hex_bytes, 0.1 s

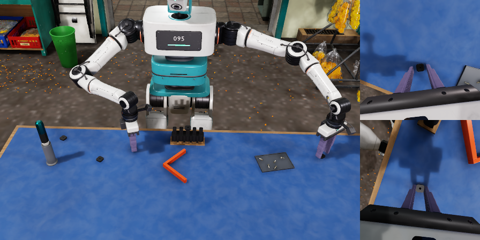R -202 1065 1101, 0 100 0, 27 0 -96, 27. L 648 1059 1063, 1 100 0, -84 1 -55, 44. Base. Camera 1082, 1 64 77, 100 -1 0

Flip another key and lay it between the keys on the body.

7FB8017BC800800800FF0800800800800800800A84800800800
